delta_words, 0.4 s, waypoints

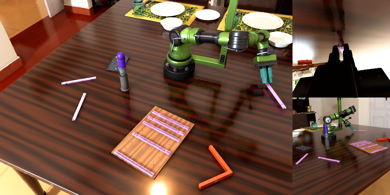R 560 785 947, 8 72 -69, 99 0 11, 14. Camera 819, -3 68 74, 100 4 0

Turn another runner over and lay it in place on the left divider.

R left 84 up 109 near 44 tipaway 26 cw 9 tipleft 1 close 4
